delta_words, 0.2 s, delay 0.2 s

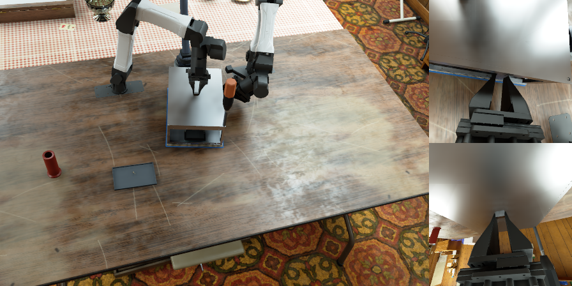R 37 1174 1189, 1 88 -48, 100 1 5, 17. L 134 1245 1267, -71 70 -3, -5 0 100, 16. Camera 2071, 7 78 63, 100 -9 0

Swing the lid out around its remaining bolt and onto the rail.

R right 0 close 10 L right 0 close 10
